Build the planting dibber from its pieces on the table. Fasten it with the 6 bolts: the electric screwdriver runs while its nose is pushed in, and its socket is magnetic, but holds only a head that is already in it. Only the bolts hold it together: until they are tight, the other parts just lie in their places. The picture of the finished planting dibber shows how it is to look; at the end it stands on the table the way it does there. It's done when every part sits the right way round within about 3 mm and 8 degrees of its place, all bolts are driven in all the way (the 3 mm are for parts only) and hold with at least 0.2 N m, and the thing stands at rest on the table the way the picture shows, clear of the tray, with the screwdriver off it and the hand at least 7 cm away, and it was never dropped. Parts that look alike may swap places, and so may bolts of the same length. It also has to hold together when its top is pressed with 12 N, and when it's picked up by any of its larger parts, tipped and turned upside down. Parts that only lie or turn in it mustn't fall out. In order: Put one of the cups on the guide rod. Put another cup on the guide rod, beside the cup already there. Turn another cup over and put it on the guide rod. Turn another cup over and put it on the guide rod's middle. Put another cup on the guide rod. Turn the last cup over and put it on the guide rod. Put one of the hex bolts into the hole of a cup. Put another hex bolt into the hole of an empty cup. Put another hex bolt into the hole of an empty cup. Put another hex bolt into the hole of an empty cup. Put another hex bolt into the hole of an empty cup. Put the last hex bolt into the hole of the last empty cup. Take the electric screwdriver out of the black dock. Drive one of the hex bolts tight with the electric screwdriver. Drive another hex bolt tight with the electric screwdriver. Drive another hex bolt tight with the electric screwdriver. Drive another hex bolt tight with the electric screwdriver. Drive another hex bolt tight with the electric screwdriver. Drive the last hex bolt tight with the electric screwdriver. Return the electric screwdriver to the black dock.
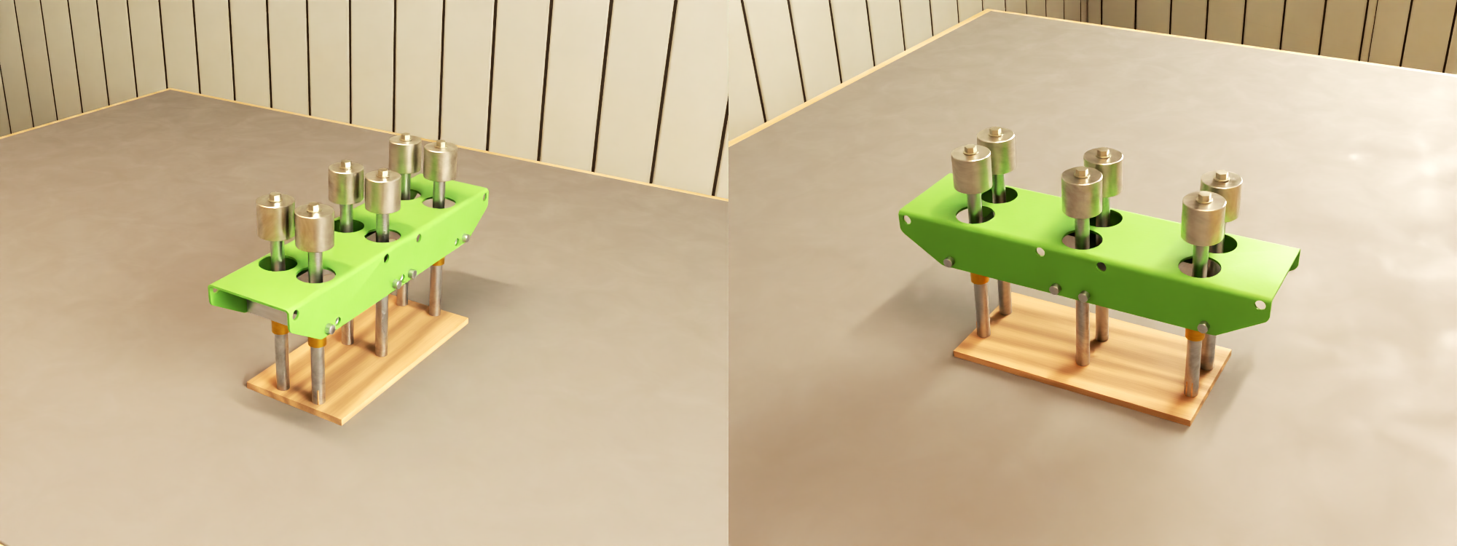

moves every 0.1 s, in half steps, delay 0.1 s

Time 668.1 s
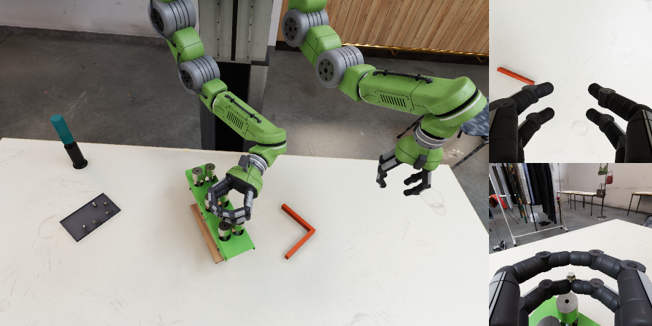C548 R496654342451519415414500550000t518495630i518505630m482508629r482493629e474626449 L606645368501600500593500464042t518529647i518471647m482471646r482529647e569604433

R498514500
R496504502
hold
hold
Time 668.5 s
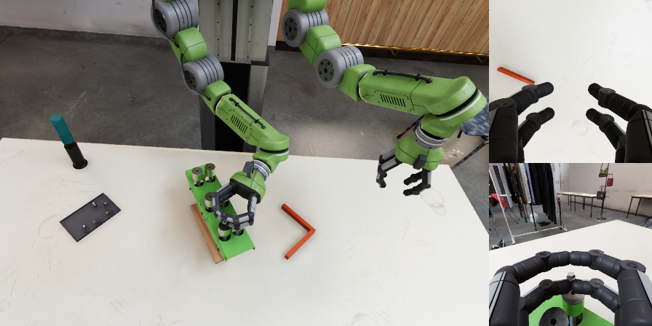C548 R497657341450519415414499550000t518495630i518505630m482508629r482493629e475626447 L606645368501600500593500464042t518529647i518471647m482471646r482529647e569604433

hold
hold
R498498502
hold
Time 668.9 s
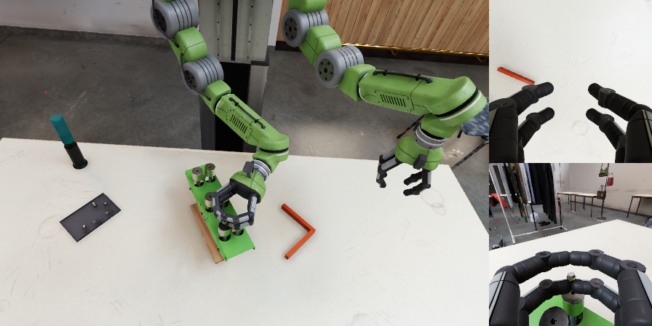C548 R497657341451519415414499550000t518495630i518505630m482508629r482494629e475626447 L606645368501600500593500464042t518529647i518471647m482471646r482529647e569604433

hold
hold
hold
hold
